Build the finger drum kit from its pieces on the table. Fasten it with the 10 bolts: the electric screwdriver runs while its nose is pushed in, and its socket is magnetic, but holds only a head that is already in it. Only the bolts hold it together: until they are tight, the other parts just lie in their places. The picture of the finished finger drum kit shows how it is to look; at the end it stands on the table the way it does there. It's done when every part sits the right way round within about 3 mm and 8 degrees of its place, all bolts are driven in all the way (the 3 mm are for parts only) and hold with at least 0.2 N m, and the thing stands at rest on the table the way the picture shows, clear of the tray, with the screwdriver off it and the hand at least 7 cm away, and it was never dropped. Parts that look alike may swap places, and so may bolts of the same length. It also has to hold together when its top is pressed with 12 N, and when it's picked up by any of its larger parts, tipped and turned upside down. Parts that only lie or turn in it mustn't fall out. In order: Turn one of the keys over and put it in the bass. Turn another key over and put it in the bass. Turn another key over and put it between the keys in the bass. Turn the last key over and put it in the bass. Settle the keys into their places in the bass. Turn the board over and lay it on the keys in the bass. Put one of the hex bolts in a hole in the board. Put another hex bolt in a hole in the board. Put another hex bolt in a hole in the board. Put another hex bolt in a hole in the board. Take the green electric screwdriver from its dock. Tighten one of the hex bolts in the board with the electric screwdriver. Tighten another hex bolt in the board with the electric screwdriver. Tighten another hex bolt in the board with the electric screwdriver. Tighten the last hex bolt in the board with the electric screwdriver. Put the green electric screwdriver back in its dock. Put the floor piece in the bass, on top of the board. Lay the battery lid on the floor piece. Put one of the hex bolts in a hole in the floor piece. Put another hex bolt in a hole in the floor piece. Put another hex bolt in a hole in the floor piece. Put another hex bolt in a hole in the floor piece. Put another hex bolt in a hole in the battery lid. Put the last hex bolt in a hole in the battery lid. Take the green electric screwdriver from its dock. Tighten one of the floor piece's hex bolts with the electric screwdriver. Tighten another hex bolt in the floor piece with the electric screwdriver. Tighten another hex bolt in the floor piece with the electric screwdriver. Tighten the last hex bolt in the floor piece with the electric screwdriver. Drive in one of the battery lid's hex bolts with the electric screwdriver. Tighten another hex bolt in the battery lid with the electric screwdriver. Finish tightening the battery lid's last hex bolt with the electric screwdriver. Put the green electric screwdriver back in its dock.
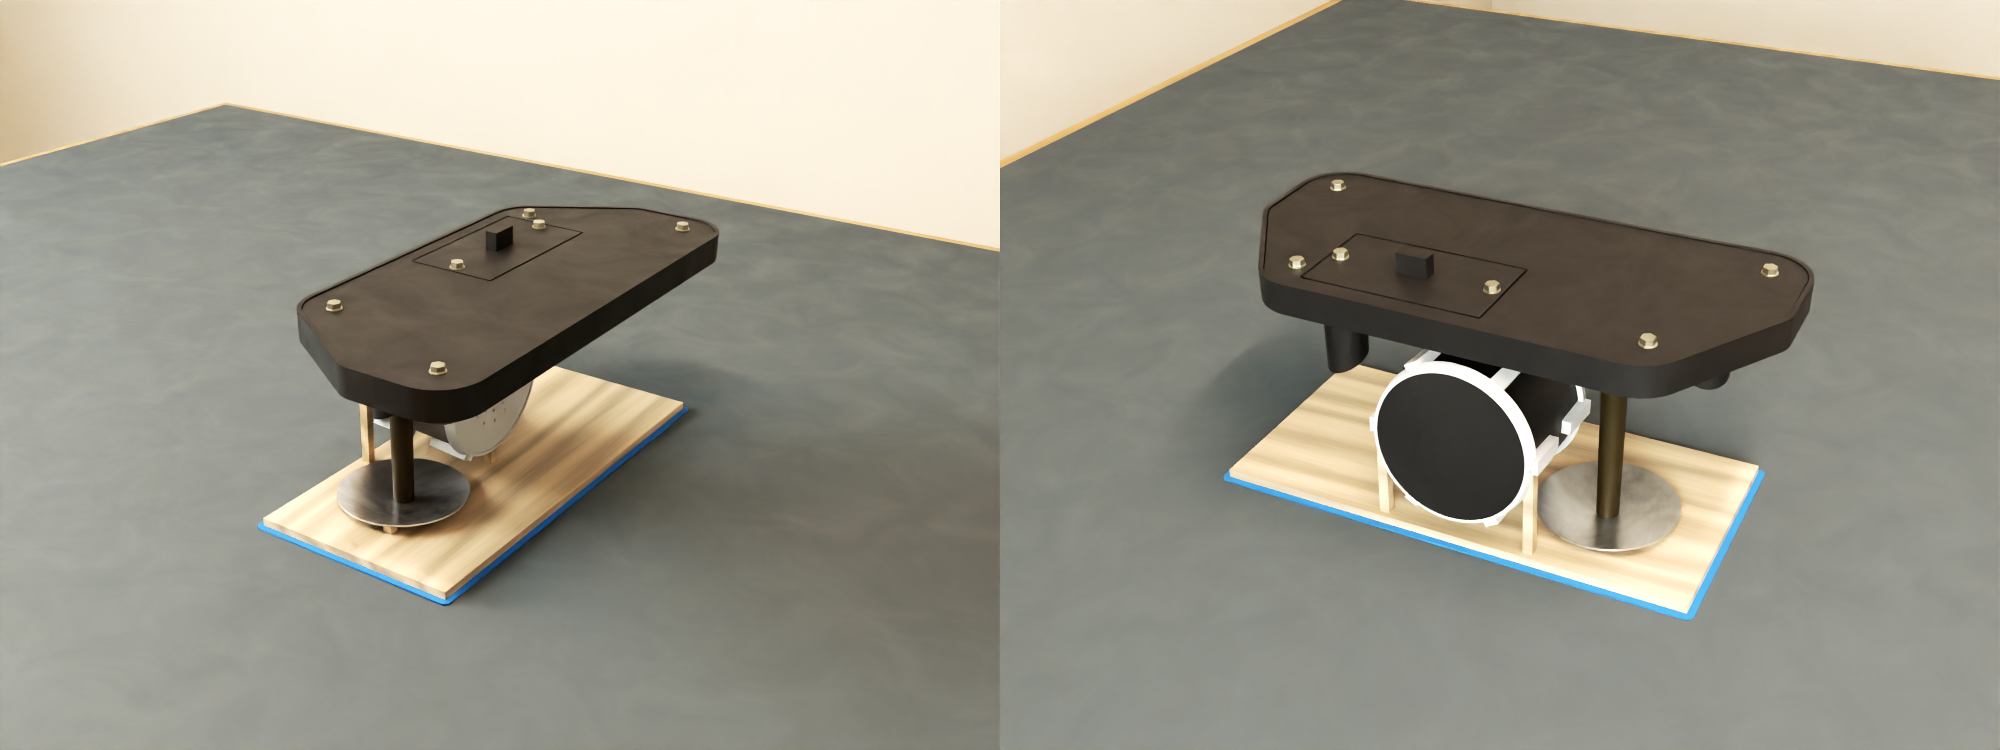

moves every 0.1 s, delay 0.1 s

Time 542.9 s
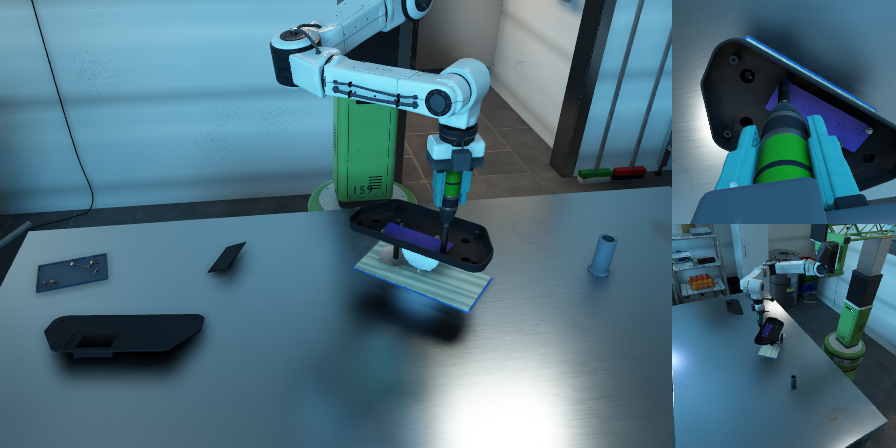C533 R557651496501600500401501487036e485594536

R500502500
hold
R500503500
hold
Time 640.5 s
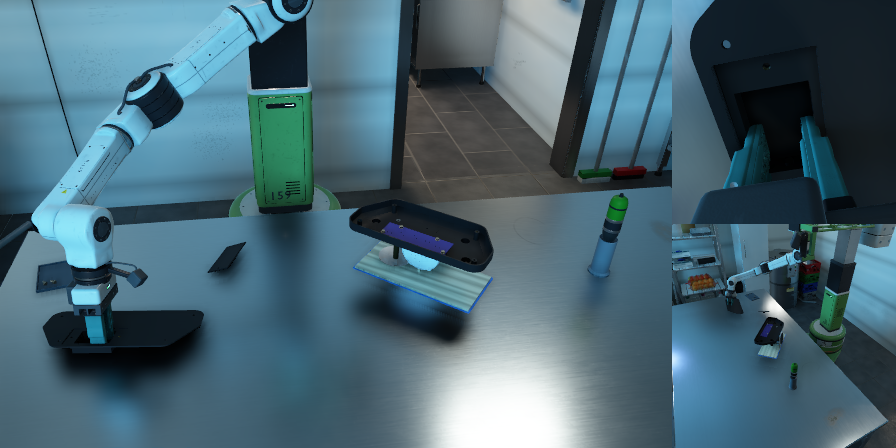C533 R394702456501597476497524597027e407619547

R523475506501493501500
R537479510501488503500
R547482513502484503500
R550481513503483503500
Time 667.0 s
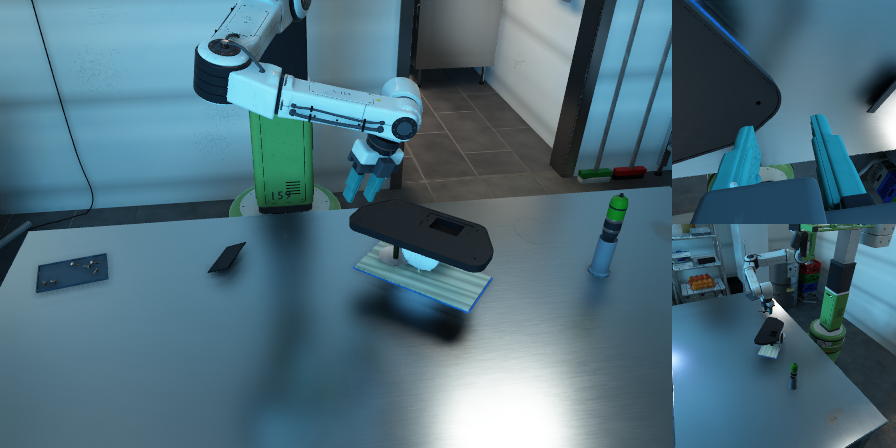C533 R508663521463592510413470462040e449587509

R445514503494520517500
R448523503494518516506
R450528503494516515500
R451528503493514514500
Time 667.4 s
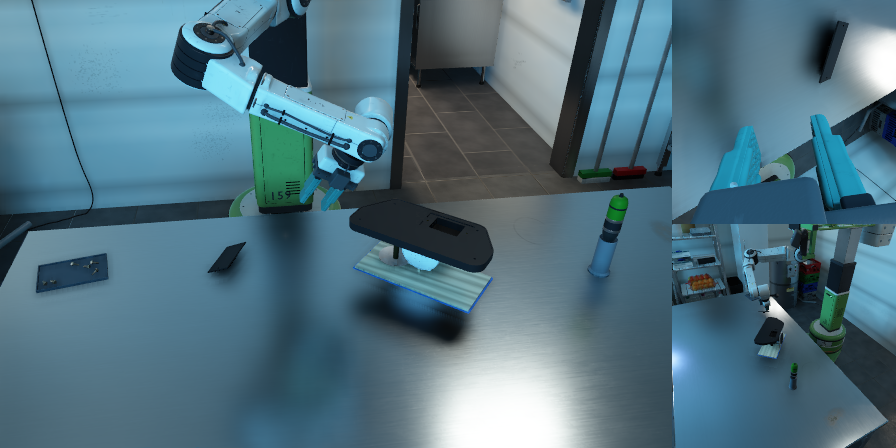C533 R485670522446583516416447490040e442587511

R452529504493513513500
R453529503493512512500
R456528503494510511497
R460526504495508509500e485518508
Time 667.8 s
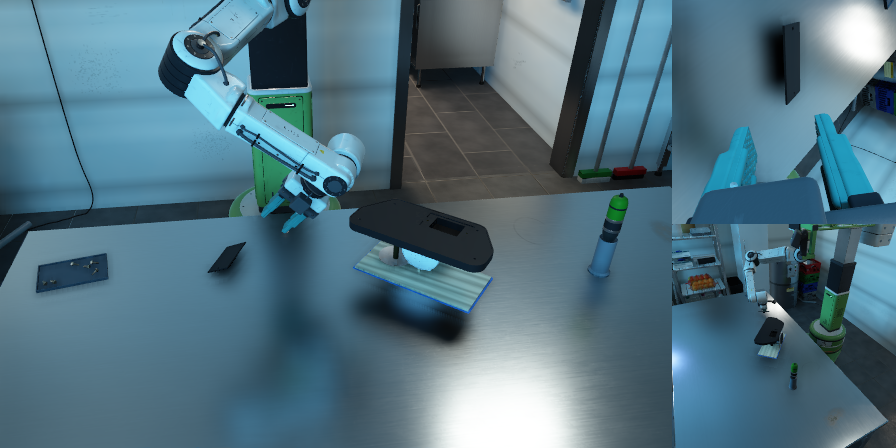C533 R463684524434572520429431513046e436592515

R468524504496505506500e484521510
R476521504498503504500
R485516503
R491513502
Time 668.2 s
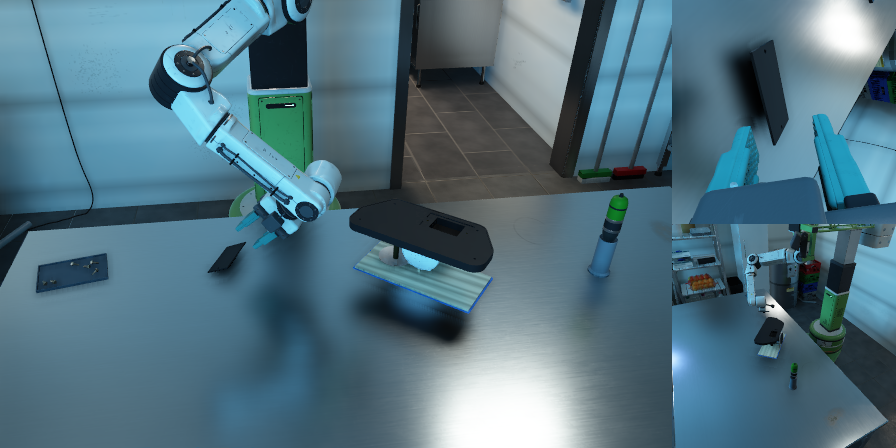C533 R452693525430568521435427520043e431599518

R495506501
hold
hold
R501500500
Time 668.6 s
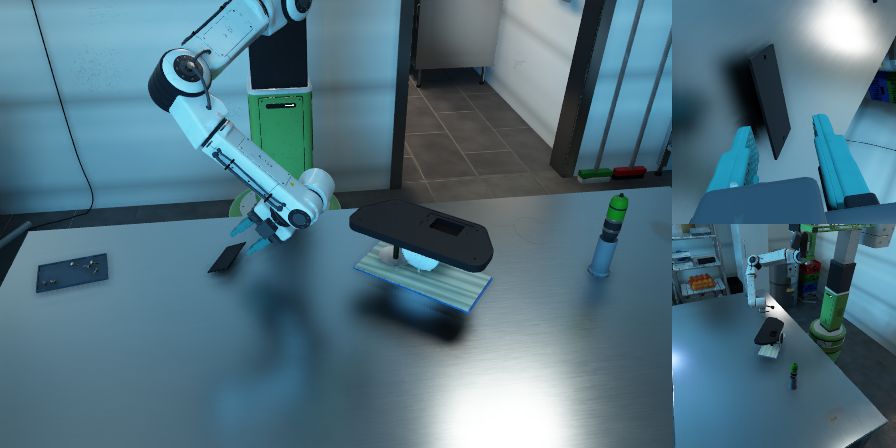C533 R451695526430568521435427519043e431600518

hold
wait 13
R498501500
R494505501
R490509502
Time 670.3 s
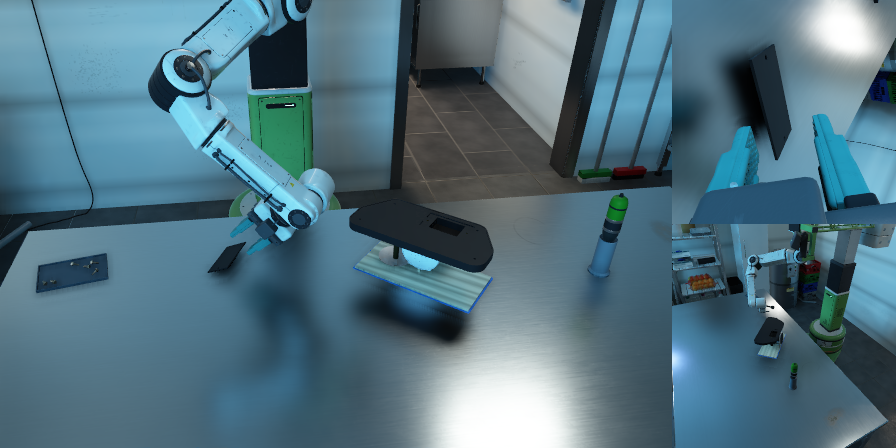C533 R450696526430568521435427519043e430600519

R489510502499499500500
R489510502
R491508502e494505506
R493507501
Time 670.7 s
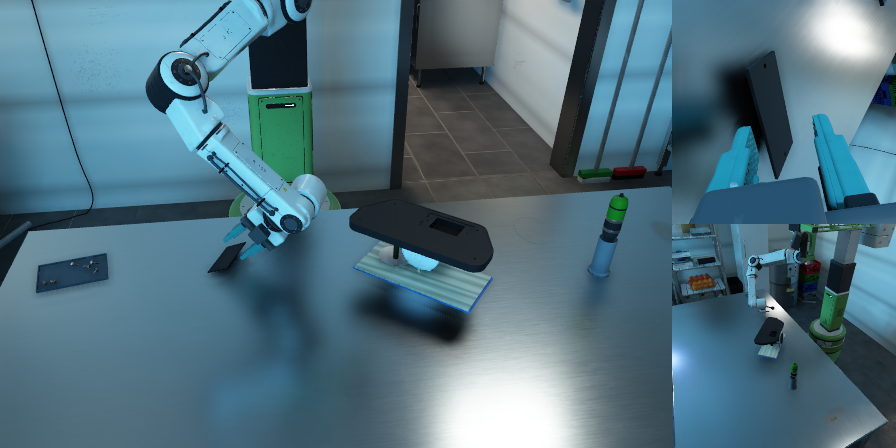C533 R445701527430568520435427519043e428602520

R494506502
R494506502
R493505502
R495504501
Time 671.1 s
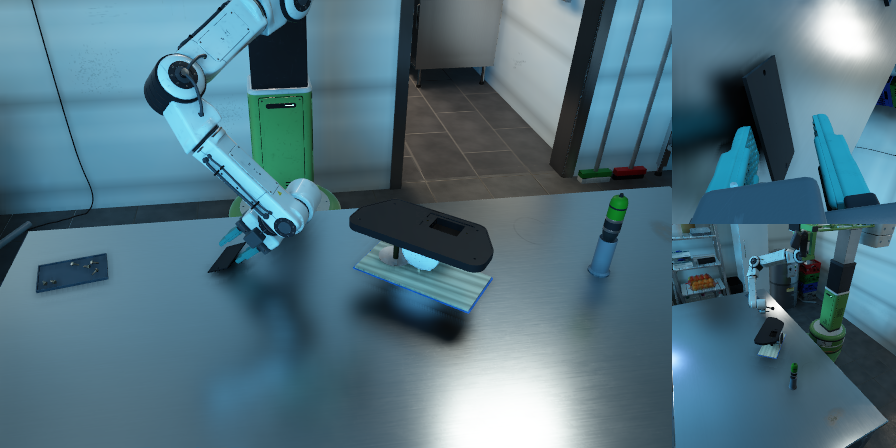C533 R443703527430568520434427519043e427603522

hold
R500500500
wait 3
R500500500500500500495
hold
R500500500500500500495
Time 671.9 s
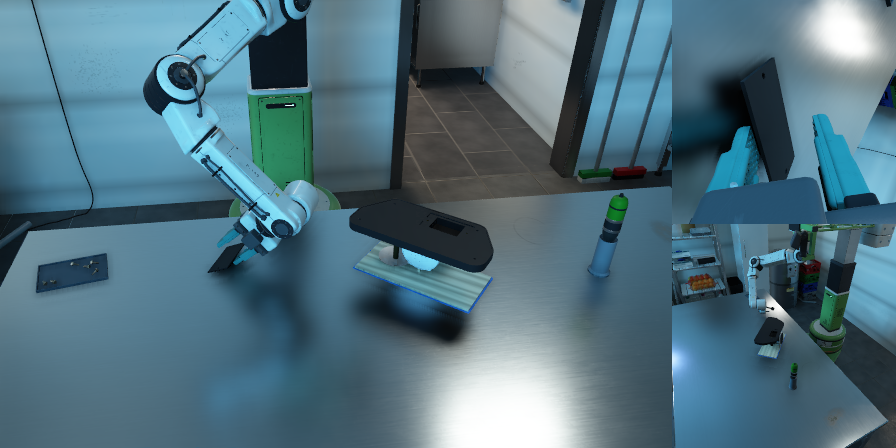C533 R442704527430568520434427519043e427603522

hold
R500499500500500500495
hold
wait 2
R500500501500500500504
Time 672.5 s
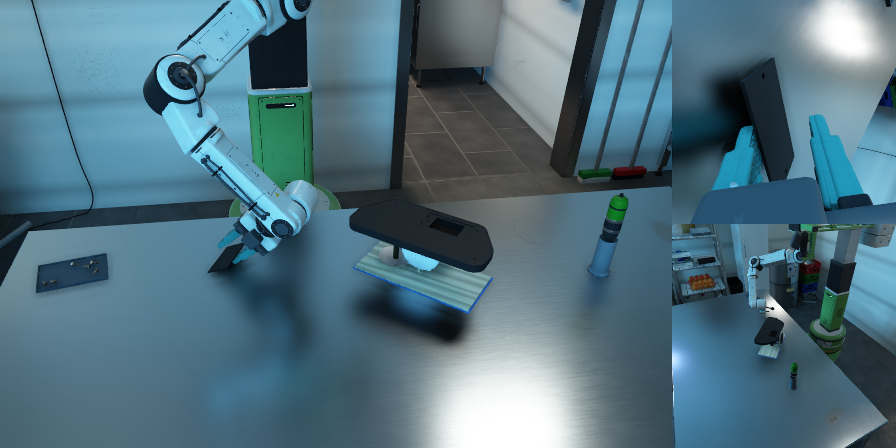C533 R442703527430568520434427519033e427603522

R500500501500500500504
R500500500500500500504
R500500500500500500504
R500499500500500500504
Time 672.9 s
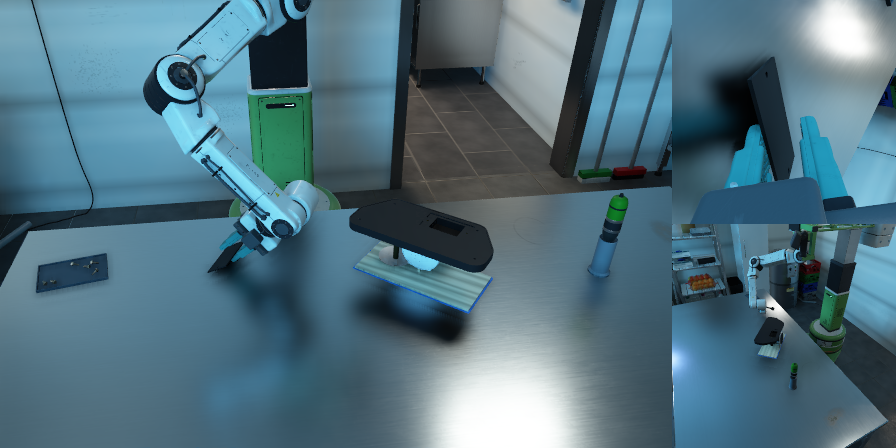C533 R442704527430568520434427519021e427603522

R500499500500500500504
R500500500500500500504
R500500500500500500504
R500500500500500500504
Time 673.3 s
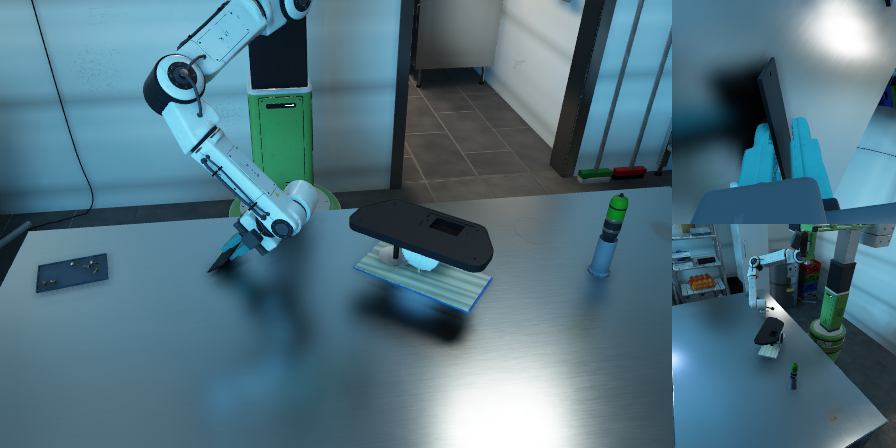C533 R442704527430568520434427519010e427603522

R500499500500500500504
R500500500500500500504
R500500500500500500504
hold
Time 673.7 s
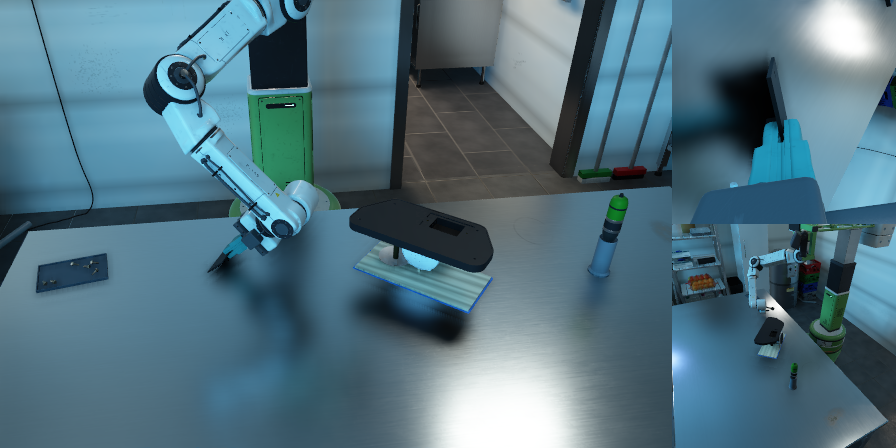C533 R442704527430568520434427519002e427603522

R500499500500500500504
hold
hold
R500500501
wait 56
R500497500
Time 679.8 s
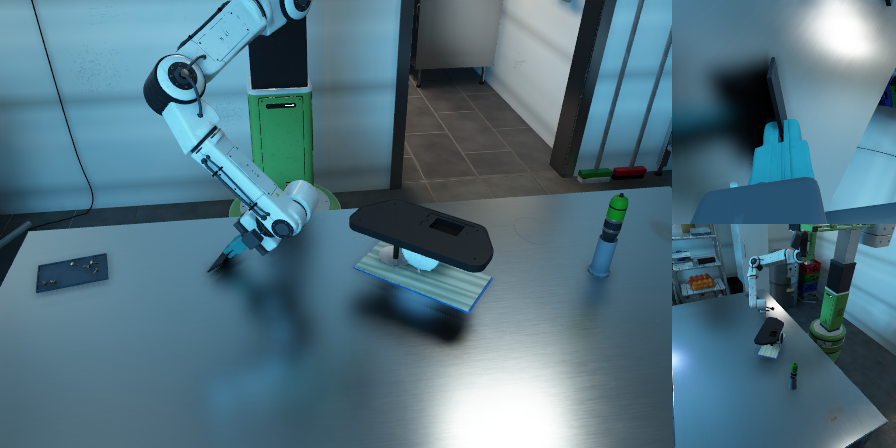C533 R442704528430568520435427519002e427603522

R500490500
R502483499499500498500
R508477496496500496500
R515472492492499492500e486475502
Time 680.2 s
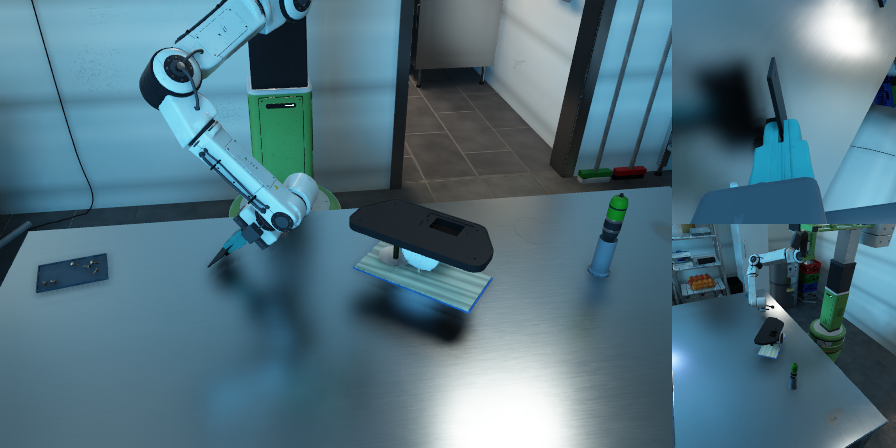C533 R445696526433572517431431522002e425598521

R523468488487499486500
R528468486483499481500
R529469486481499478500
R528471487481499476500e467475525
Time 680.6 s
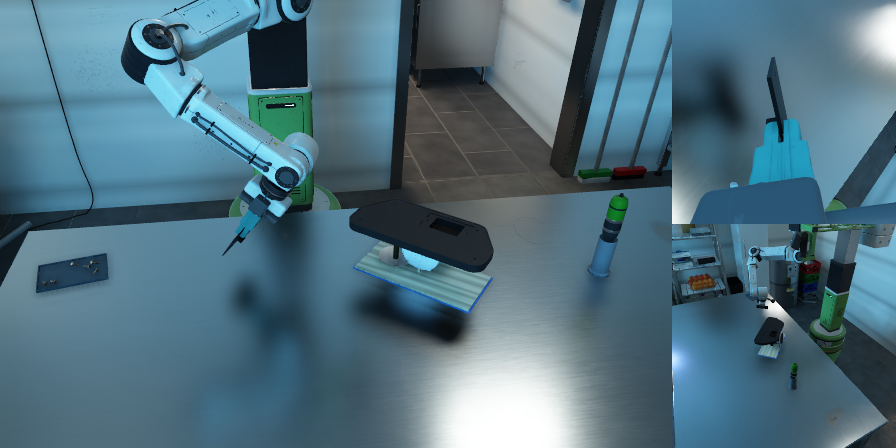C533 R456682520456590496415460534002e416584526

R527473488481500475500
R526476488482500475500
R525477487482500475500
R525480488483499474500
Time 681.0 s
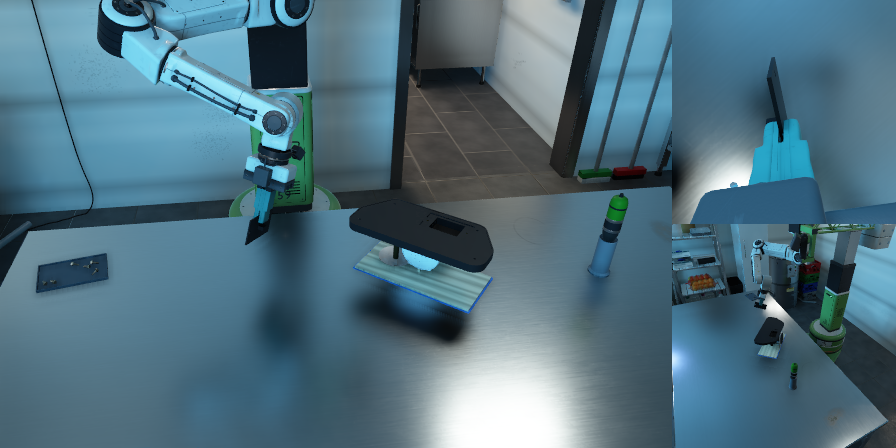C533 R467672515490595471408503540002e401578539

R525482488484499473500
R524484488485499472500
R524486487486499472500
R524486487486499472500
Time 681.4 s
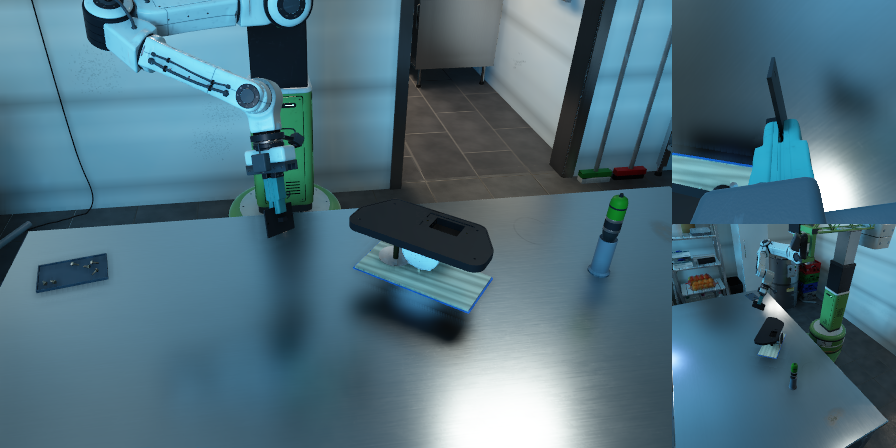C533 R476666511523586454415541534002e389584559

R525487486487499471500
R526488486488498471500
R527489485489497471500
R528489485489496470500e503531520
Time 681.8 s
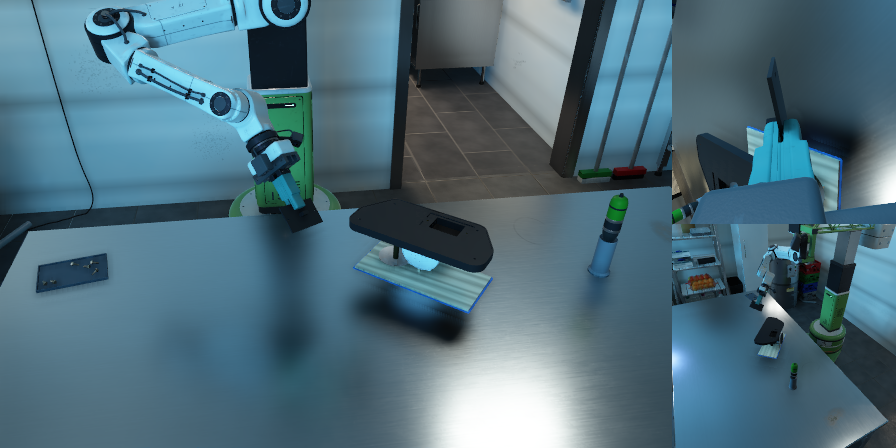C533 R487660505555561442439576522002e385597574

R529490484490496470500
R530491484491495471500
R530493484492495473500
R528492485493495476500
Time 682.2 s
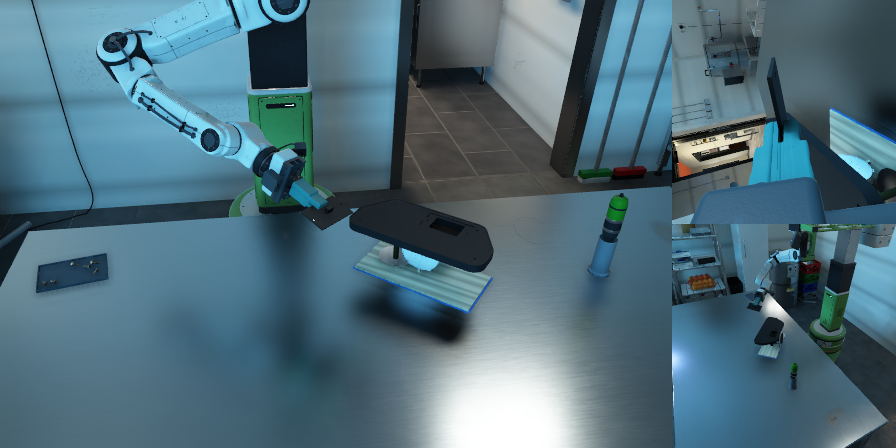C533 R500656498577525441475597508002e389610574

R526492486494495480500e518525479
R522494489495496484500
R515498493497498490500
R509500496499499494500
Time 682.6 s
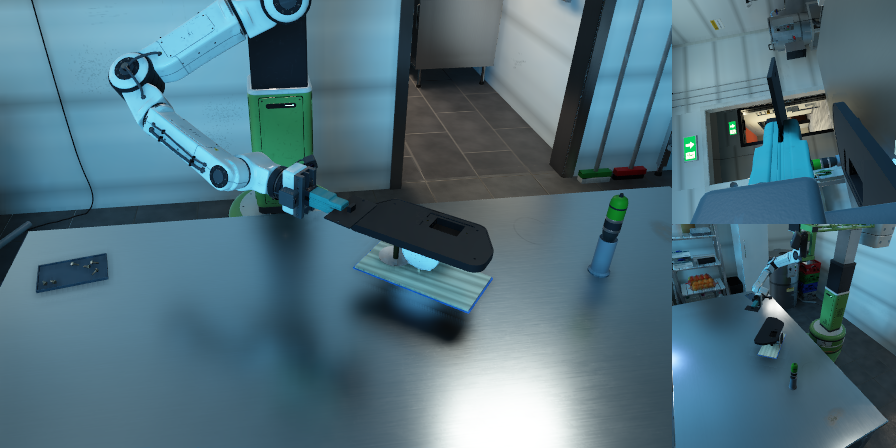C533 R509654494584502445498600500002e395619567

hold
hold
hold
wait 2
B499500500
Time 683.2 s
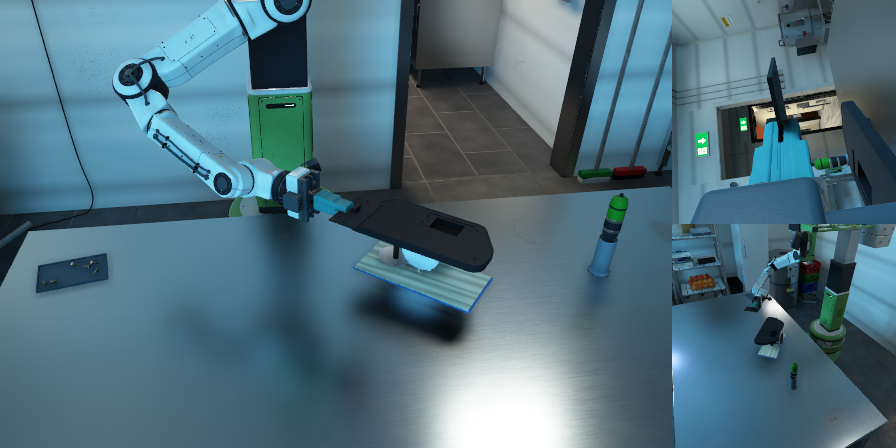C533 R510654493584500445500600500002e396620566

B491502500
B477506500
R500498502499500500500 B463509500
B454512500
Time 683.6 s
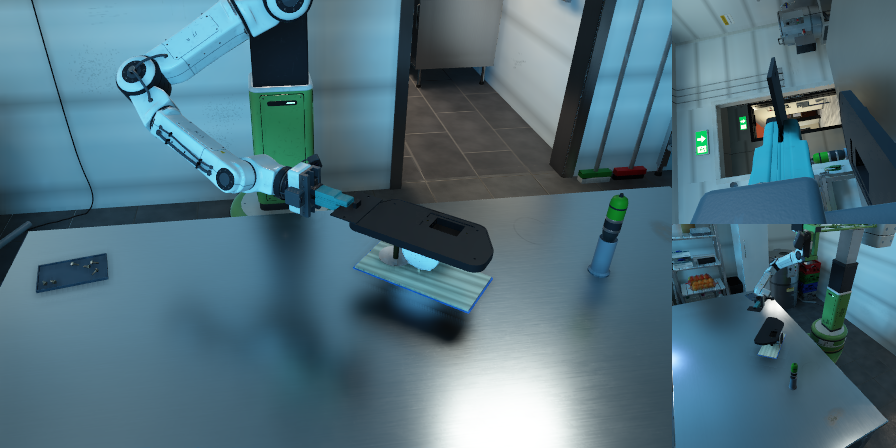C533 R511654506584500446500600500002e397620576

B449513499
B448513499
B453512500
B463509500
